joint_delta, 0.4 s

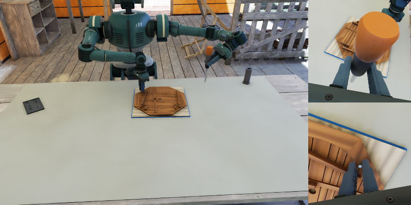R joints 85 4 -101 103 -98 80 -20, 325 66 44, 0 0 -100, -86 -51 0, 12. L joints 35 82 -21 77 -46 98 -80, 406 442 247, 13 -79 -60, -99 -17 1, 29. Torso joints 323. Base. Camera 1610 95 793, -83 3 -55, 5 100 -1

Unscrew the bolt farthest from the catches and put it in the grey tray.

R476503521500480526994500 L500501500500501500500471 B500500500
